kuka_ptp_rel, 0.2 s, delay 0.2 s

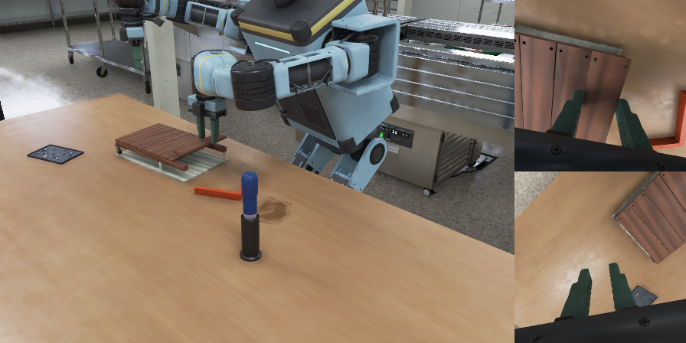R joints 136 73 -90 112 -79 103 -125, 436 -389 254, -1 0 -100, 24 97 0, 24. L joints 115 6 -95 109 -97 87 -59, 368 -43 93, 3 1 -100, -30 95 1, 42. Torso joints 380. Base. Camera 963 1119 619, -50 -75 -44, -83 55 0

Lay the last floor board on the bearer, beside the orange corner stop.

L: PTP_REL {A1 -0.46, A2 0.02, A3 -0.46, A4 -0.22, A5 -0.59, A6 -0.37, A7 -0.13}
L: GRIP(34.1)
